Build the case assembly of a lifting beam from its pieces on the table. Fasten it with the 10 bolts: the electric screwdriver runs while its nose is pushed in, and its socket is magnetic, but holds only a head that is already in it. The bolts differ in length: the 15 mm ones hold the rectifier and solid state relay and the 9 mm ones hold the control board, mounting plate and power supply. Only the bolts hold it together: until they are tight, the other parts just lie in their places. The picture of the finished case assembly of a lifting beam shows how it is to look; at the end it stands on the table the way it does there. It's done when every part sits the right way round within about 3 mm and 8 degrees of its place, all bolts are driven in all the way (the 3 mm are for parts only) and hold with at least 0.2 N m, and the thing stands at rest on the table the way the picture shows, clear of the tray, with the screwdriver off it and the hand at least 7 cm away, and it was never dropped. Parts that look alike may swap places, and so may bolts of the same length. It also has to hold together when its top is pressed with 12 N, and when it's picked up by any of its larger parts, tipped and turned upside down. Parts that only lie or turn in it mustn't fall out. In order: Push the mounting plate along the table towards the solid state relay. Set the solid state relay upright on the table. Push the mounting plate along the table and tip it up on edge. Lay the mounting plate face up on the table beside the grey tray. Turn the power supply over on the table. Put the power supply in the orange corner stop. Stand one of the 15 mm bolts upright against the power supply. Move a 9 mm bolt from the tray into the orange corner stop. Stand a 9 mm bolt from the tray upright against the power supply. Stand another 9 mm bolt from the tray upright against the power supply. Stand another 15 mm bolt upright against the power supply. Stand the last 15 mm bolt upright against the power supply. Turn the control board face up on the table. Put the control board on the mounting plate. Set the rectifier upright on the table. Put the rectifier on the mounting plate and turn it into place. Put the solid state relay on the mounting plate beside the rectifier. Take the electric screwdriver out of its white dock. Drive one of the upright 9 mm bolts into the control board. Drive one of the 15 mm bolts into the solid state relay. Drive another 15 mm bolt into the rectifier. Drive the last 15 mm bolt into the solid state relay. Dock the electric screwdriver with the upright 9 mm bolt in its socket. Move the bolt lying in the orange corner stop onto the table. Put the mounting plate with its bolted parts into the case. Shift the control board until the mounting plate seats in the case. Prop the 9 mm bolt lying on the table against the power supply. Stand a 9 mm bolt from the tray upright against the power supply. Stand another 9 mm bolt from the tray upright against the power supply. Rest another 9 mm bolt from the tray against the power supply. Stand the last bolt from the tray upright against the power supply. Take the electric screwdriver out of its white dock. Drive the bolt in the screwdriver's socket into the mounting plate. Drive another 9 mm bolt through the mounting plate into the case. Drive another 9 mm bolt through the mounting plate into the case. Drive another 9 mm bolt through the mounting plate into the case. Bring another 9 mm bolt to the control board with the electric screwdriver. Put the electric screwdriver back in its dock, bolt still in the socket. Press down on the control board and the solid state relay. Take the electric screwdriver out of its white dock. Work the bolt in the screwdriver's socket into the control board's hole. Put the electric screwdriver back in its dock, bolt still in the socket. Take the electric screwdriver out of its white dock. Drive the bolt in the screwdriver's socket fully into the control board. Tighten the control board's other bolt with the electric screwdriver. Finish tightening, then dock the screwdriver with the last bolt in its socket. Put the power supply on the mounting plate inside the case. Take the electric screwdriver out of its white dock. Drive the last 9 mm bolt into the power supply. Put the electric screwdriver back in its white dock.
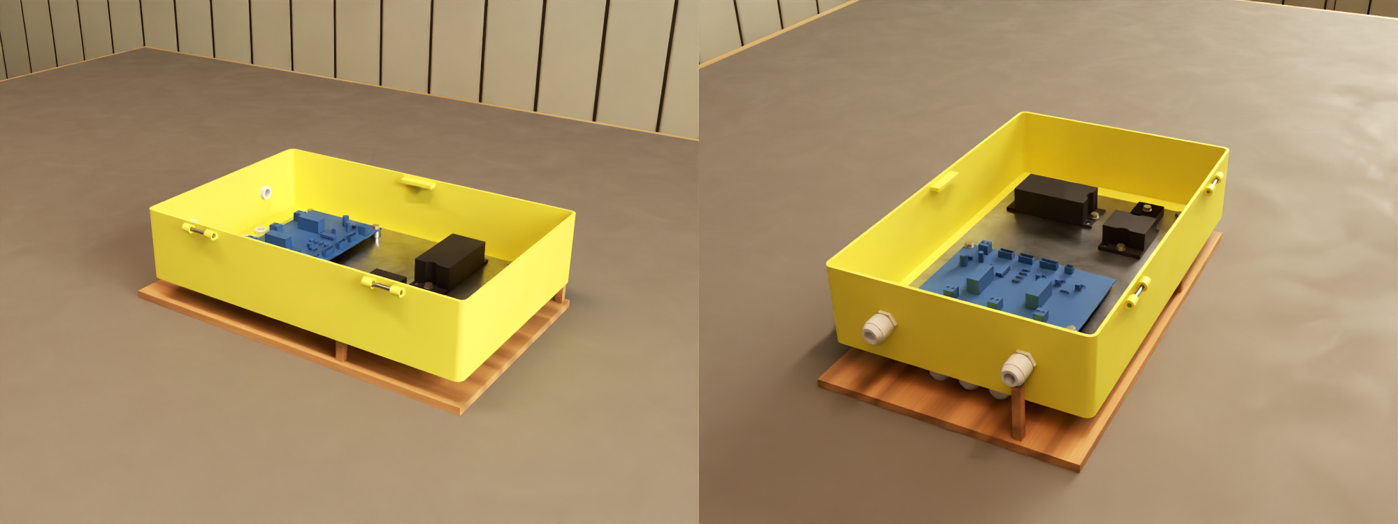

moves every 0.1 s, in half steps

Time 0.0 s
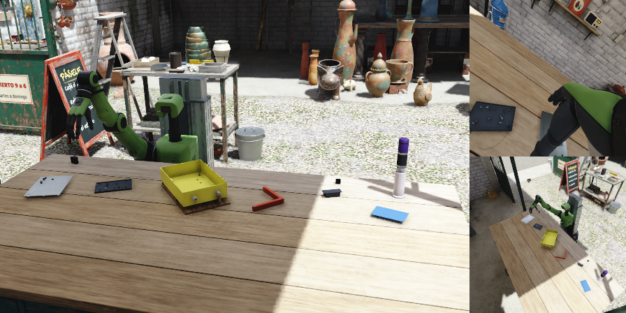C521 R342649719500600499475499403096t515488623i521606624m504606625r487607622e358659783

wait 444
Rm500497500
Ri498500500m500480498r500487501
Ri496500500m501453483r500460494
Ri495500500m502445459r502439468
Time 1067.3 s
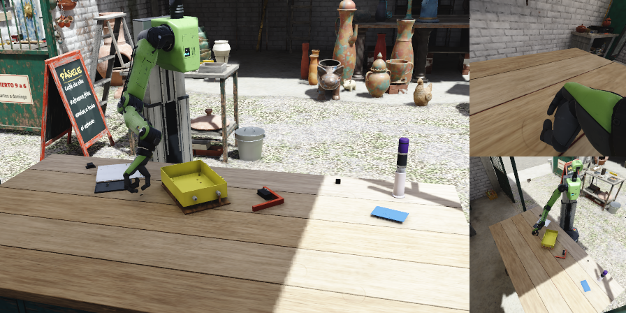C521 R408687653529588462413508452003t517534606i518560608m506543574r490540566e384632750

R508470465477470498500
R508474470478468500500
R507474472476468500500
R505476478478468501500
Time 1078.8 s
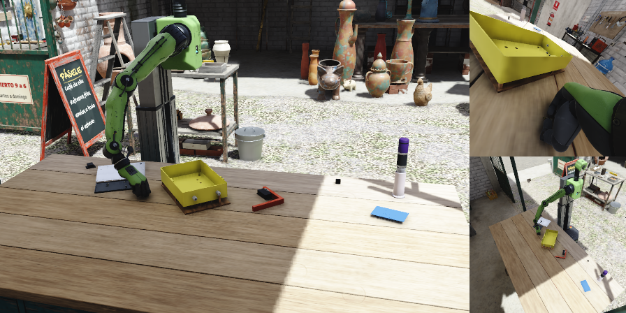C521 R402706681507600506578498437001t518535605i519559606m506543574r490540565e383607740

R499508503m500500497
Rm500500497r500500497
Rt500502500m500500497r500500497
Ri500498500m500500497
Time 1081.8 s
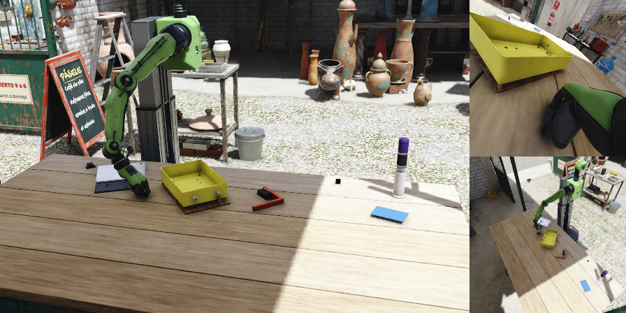C521 R402706681508599507578498438000t518541605i520554607m507545563r490543556e383607740

R499500503
hold
R498496501500498500500i500496498
R498494501
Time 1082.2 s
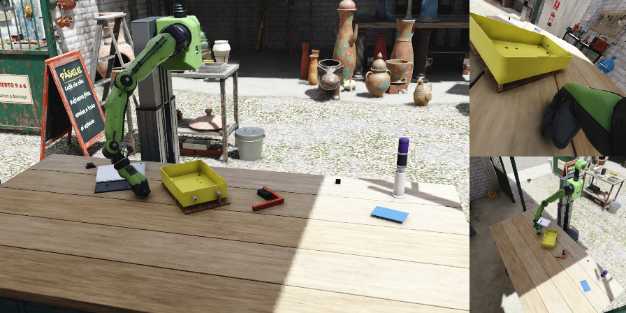C521 R402706681507599507578499438000t518541605i519554607m507545563r490543556e383606740

R500494500500498500500
R501494502
R501496502503498501500
R500498500
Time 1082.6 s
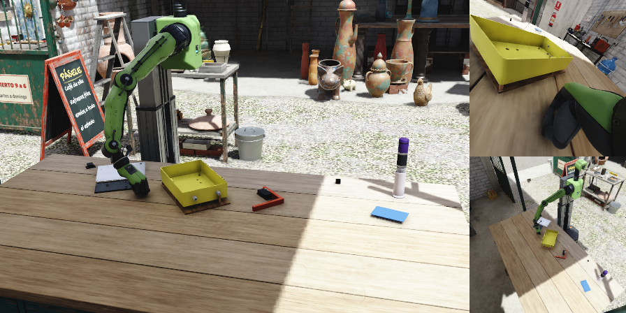C521 R402705682507599508579499439000t518541605i519554607m507545563r490543556e383605740

hold
hold
hold
R501498502500498500500t500503498i501497498
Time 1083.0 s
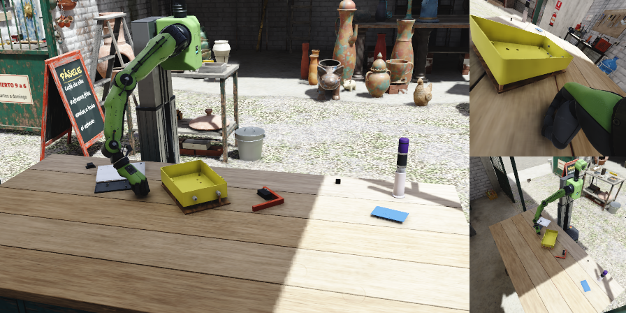C521 R402705681507599508579500439000t518541605i519554607m507545563r490543556e383605739

R501494502500496500500t500502498
R501490502502496499500t500502499i500498499
hold
R500496500500498500500t500502499m500500501r500499501
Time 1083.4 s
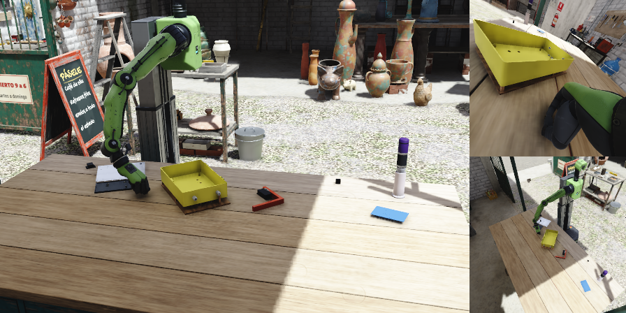C521 R402703682507599509581500441000t518541605i519554607m507545563r490543556e383604739

hold
Rm500500502
R499498503r500500501
hold
Rr500500501
Rm500499501
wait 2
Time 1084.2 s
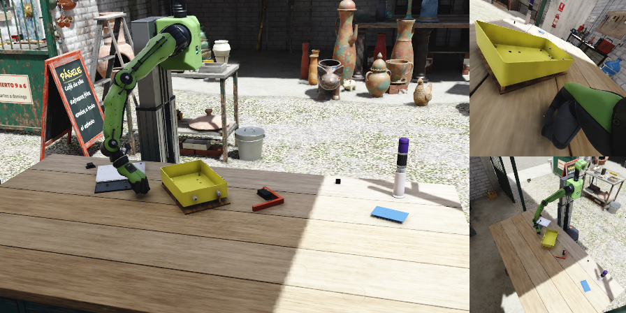C521 R402703682507599510581500442000t518541605i519554607m507544565r490542558e383604739

hold
Rr500499501
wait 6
Rt500502500
hold
hold
